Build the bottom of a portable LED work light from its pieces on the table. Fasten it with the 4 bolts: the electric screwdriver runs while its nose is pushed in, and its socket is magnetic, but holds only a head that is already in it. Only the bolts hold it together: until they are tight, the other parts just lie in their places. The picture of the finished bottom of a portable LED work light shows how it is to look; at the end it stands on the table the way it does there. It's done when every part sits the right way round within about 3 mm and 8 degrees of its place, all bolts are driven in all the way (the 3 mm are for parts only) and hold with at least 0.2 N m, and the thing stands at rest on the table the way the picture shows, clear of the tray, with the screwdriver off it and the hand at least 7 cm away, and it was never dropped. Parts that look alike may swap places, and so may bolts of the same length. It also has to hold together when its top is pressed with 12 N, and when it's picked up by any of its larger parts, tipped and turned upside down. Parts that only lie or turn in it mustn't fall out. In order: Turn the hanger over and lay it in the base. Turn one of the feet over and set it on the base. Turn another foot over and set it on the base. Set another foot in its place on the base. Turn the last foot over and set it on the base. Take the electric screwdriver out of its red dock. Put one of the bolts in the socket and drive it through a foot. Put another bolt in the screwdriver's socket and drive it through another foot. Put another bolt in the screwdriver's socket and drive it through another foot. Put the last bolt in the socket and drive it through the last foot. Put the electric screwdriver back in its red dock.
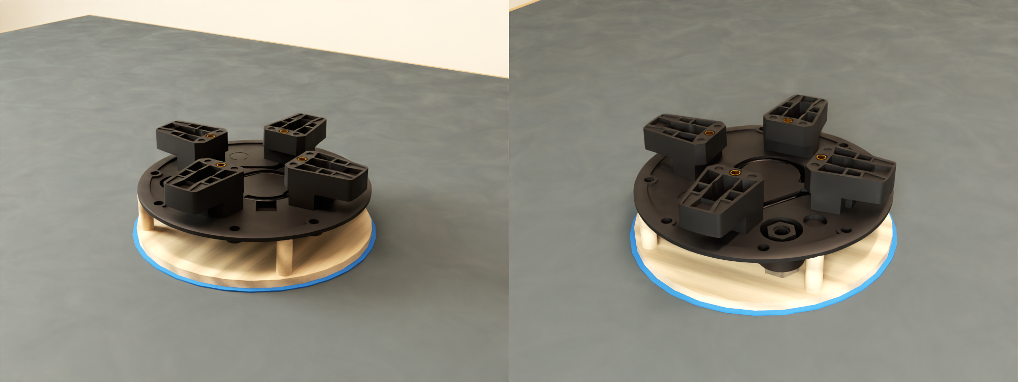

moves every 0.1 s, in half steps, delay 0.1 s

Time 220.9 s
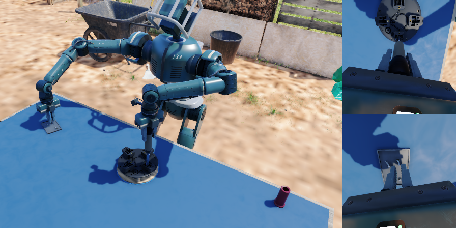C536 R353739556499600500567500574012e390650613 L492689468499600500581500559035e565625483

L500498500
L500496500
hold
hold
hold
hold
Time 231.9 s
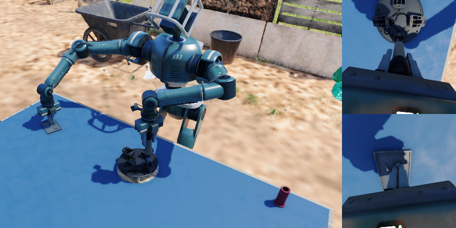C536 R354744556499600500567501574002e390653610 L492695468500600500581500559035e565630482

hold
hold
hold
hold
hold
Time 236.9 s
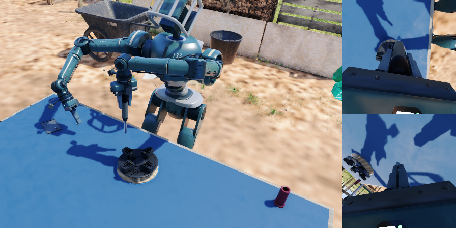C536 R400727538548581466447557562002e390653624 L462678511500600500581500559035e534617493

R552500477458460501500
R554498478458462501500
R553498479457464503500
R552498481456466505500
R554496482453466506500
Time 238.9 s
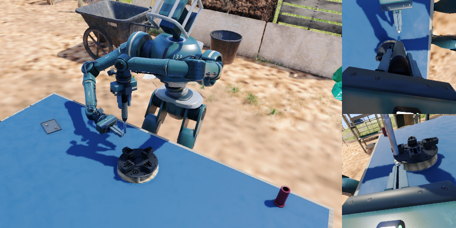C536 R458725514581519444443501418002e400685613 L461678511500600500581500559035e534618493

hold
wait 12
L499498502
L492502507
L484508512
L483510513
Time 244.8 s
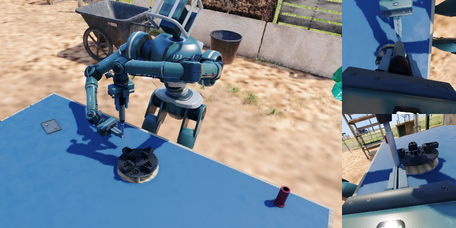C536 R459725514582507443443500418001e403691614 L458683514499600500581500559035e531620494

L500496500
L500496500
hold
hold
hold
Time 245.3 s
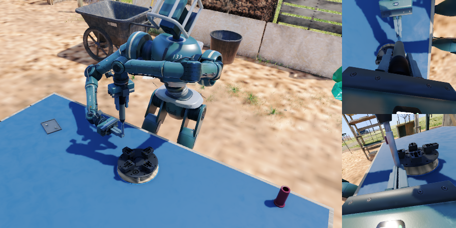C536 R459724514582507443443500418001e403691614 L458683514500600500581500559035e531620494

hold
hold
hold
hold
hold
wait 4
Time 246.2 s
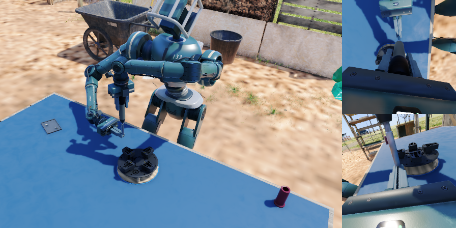C536 R459725514582507443443500418002e403691614 L458683514500600500581500559035e531620494

hold
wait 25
R500500500500500500514
R500500500500500500510
hold
hold
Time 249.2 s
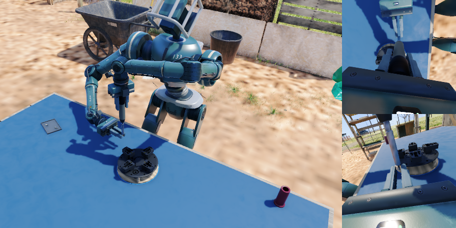C536 R458725514582507443443500418012e403691614 L458683514500600500581500559035e531620494

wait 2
R499500502
R488500509
R471502518502500501505
R443502528504500509500 L509496492
R421500534508498518500 L521492475
R409502536515498527500 L528488447
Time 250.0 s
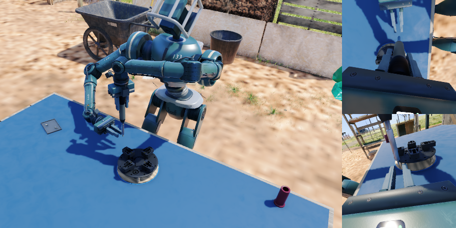C536 R452725518582510443443500418017e401688617 L459682513500600500581500559035e531620494

R403506533517498535500 L530486423
R403506533518498538500 L530484411e542500482
R403506533520498539500 L529486413
R403506533520498537503 L522498437
R401506529520498537500 L513516466
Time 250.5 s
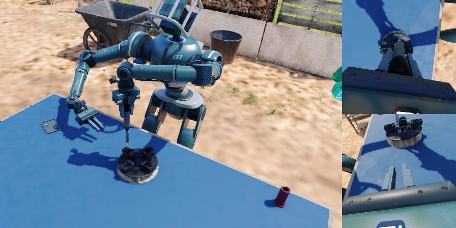C536 R426726527574543449445495417017e394672624 L467679493500600500581500559035e542621489

R400506531520496537496e489460499 L503530486
R401504533520494537500 L499534497
R399502532520496537500 L500522500
R401502533522496538500 L501508503
R398498534522494538500
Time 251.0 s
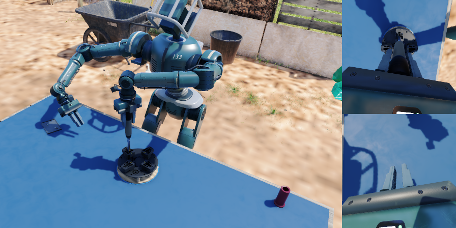C536 R398728536555575462450493414015e392663624 L468686488500600500581500559035e543624487

R397498531520494537500
R399498532520494537500
R401498533523494536500
R400500535523494536500 L500496500
R399504532523492536500
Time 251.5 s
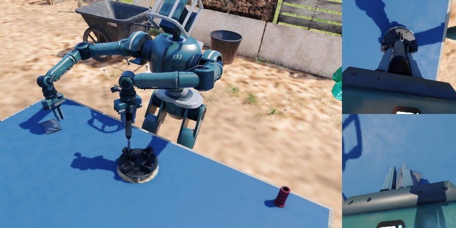C536 R369727545526595483457495410015e391659620 L468686489500600500581500559035e543624487

R408524528521494532500
R425548522517496526500
R455556514512496516500
R484550505
R497532501
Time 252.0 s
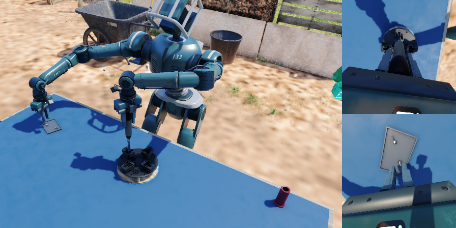C536 R348735552501600500461501408015e391661611 L468686488500600500581500559035e543624487

hold
hold
hold
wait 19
L499500502
L501504503
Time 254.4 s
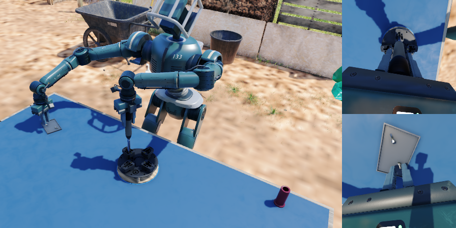C536 R347739552501600500462501408015e391662609 L468686489500600500581500559035e543624487

L501504503
L500504500
L500504500
L500504500
L500504500
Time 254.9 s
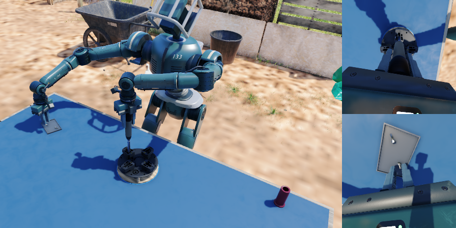C536 R347739552501600500462501408015e391662609 L468688489500600500581500559035e543625487

L500504500
L500506500
L500508500
L500508500
L500506500
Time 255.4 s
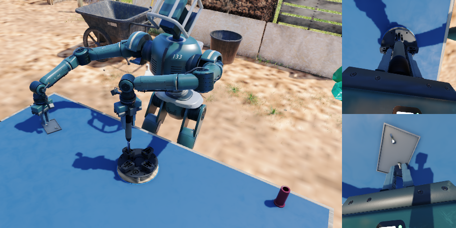C536 R347739552501600500462501408015e391662609 L468690489500600500581500559035e543626486

L499504502
L499504502
L500506500
L502504501
L502504501
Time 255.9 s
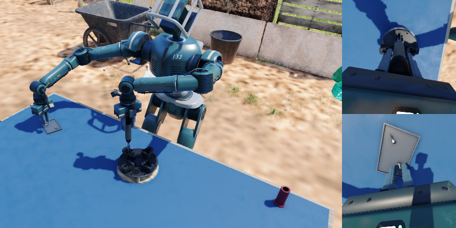C536 R347739552501600500462501408015e391662609 L468692489500600500581500559035e543627486

L500504500
L500506500
L500498500
hold
hold
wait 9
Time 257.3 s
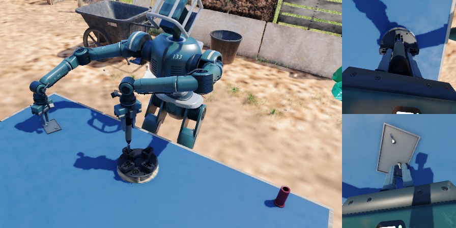C536 R347739552501600500462501408015e391662609 L468693489500600500581500559035e543628486

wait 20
L500500500
L500504500
L500510500
hold
L500508500
hold
hold
hold
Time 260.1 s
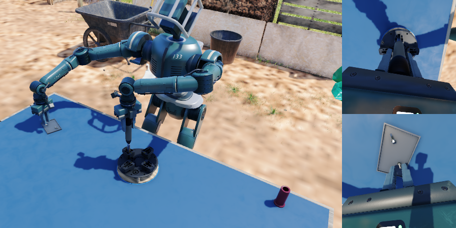C536 R347739553501600500462501408015e391662609 L468694489500600500581500559035e543628486

hold
L500508500e503518495
R500504500 L500510500
R500508500
R501510498
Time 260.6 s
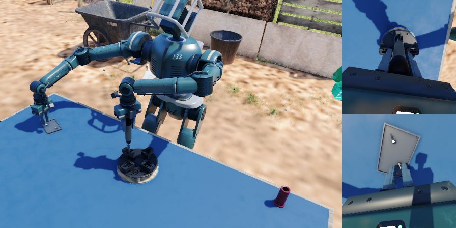C536 R347739553501600500462501408015e391663609 L468694489500600500581500559035e543630485

R499510497
R499510497 L501510498
R501510498
R501508498
R500508500
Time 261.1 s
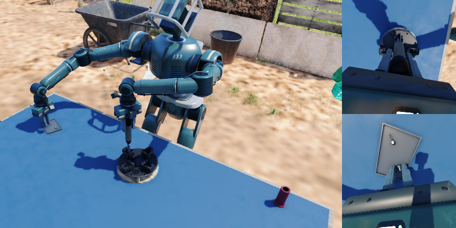C536 R348742552501600500462501408015e392664608 L468694489500600500581500559035e543630485

R500510500 L500510500
R500510500
R500508500
hold
L500510500
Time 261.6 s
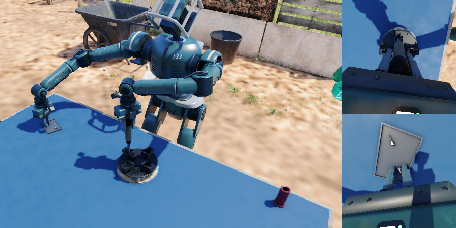C536 R348744552501600500462501408015e392665608 L468694489500600500581500559035e543630485

R499502502500500500485
R500502500
hold
hold
hold
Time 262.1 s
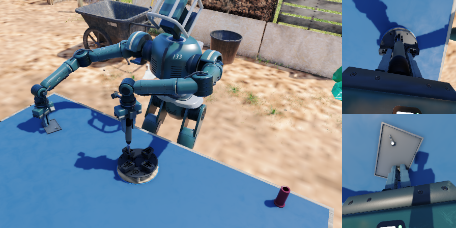C536 R348744552501600500462500408008e392665608 L468695489500600500581501559035e543630485

hold
hold
L501510498
hold
hold
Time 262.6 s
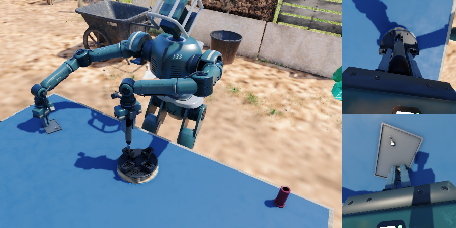C536 R348744552501600500462500408008e392665608 L468695489500600500581501559035e543630485

L500510500
hold
hold
hold
L500510500
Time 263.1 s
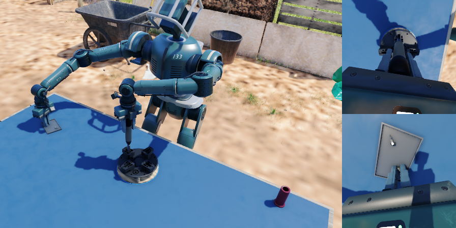C536 R348744552501600500462500408008e392665608 L468695489500600500581501559035e543630485

hold
hold
L500510500
hold
hold
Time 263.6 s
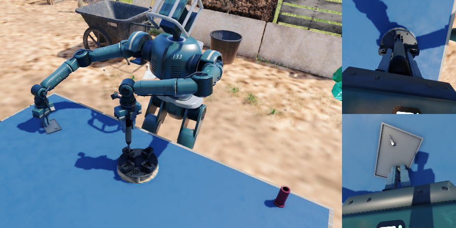C536 R348744552501600500462500408008e392665608 L468695489500600500580500560035e543631485

L501510498
hold
hold
R503500502 L500510500
R509500508500500500515
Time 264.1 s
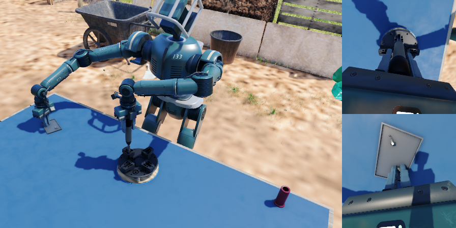C536 R348744552501600500462500408008e392665608 L468695489500600500581500559035e543631485

R510500510500500500507
hold
R500494500500500500490
R498484499
R492478502
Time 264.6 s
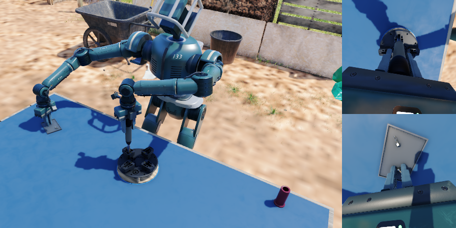C536 R349743554501600500462500408012e392664611 L468695489500600500581500559035e543631485

R486482504
R487488502
hold
hold
R500500500
